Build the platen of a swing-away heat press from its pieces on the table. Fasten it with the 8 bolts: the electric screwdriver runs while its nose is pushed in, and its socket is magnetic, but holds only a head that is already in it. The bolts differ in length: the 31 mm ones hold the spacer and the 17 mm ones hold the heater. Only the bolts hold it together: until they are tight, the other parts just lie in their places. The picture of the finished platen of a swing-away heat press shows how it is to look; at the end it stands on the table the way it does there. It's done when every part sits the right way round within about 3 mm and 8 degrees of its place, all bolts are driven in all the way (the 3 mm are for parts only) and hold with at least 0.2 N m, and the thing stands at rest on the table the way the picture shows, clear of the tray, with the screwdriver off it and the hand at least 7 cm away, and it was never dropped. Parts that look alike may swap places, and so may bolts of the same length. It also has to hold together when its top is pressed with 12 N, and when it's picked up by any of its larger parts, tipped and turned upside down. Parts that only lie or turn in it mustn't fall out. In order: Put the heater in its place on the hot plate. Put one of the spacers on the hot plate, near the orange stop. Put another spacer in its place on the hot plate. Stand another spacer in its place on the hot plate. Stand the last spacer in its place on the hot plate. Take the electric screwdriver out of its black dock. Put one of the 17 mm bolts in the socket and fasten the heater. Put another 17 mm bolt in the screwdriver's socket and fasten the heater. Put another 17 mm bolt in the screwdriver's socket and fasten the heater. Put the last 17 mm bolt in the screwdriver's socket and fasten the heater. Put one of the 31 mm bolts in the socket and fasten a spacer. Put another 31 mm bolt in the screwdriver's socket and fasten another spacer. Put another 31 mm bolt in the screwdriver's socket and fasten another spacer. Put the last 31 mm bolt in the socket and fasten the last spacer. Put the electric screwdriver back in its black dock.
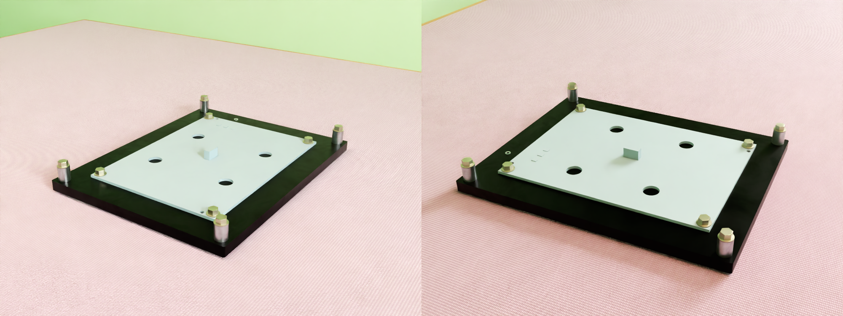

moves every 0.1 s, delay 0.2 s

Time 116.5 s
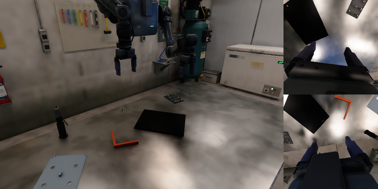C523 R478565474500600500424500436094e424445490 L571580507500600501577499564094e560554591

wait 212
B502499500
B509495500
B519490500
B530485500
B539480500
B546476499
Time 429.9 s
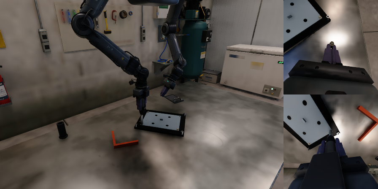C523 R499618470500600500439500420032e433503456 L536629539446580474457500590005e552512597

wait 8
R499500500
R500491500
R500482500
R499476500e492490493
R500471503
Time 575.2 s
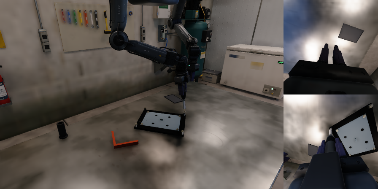C523 R565605493519598510441519421032e471521476 L590601545500600501443499582019e566501619

R500502501
R500501500
R499500499
R498500499
R499500500500500501500
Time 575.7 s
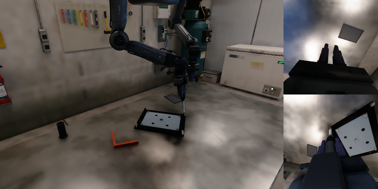C523 R564608493519598510441519421032e471521475 L590601546500600501443499582019e566501619

R504499502498500504500
R510498504496500507500
R512498506496500508500
R512497506496500508500
R511498506496500508500
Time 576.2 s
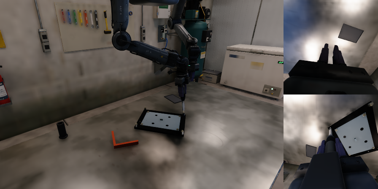C523 R566608494513599506440513421032e476521476 L590601545500600501443499582019e566501619

R511499505497500507500
R507499503498500504500
hold
hold
hold
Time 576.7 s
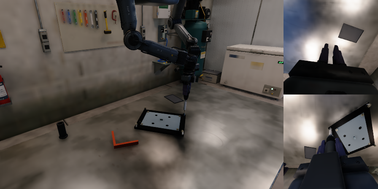C523 R571607497500600500439500421032e488521479 L590601546500600501443499582019e566501619

hold
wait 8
R500500500
R501501501
R502503502
R502504503
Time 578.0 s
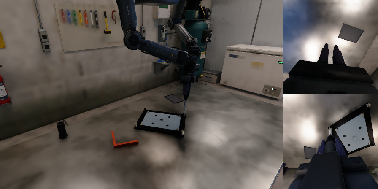C523 R571607497500600500439500421032e488521479 L590601545500600501443499582019e566501619

R501504502
R501503501
R501502500
R500502499
R498502498
